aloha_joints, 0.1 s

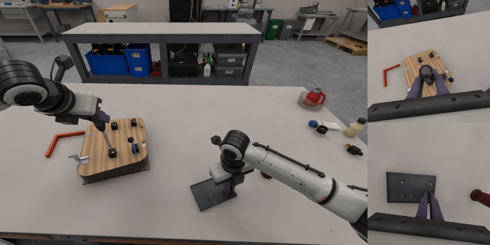R joints 48 27 -65 96 48 -101 38, 450 -153 19, 5 -13 -99, 33 -93 14, 8. L joints 80 64 -74 117 60 -76 54, 553 287 255, 60 0 -80, 0 -100 0, 31. Torso joints 375. Base. Camera 155 3 592, 75 2 -66, 3 -100 0
[1.403, 1.118, -1.296, 2.049, 1.045, -1.320, 0.946, 0.24, 0.842, 0.478, -1.137, 1.680, 0.832, -1.757, 0.668, 0.06, 0.375, 0.000, 0.000, 0.000]

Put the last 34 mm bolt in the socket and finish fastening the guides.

[1.404, 1.119, -1.294, 2.050, 1.046, -1.322, 0.946, 0.17, 0.841, 0.470, -1.139, 1.677, 0.828, -1.756, 0.671, 0.07, 0.375, 0.000, 0.000, 0.000]
